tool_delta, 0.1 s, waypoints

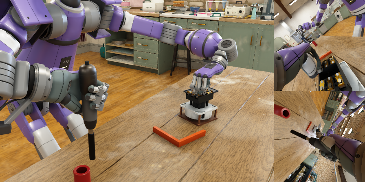R -44 223 488, 93 35 -10, 6 11 99, 0, tips 64 96 79, 21 34 79, 5 30 66, -11 29 67. L 227 383 949, -21 95 -25, 73 32 61, 0, tips 18 -41 105, 20 -53 107, 7 -45 63, -10 -44 56. Base. Camera 1254, 0 36 93, 100 0 0

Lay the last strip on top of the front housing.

R499501499500500500500t500499501i500500498m500502498r500502495 L502501501498506498500t501496498i500503498m500501501r500500500 B500500500
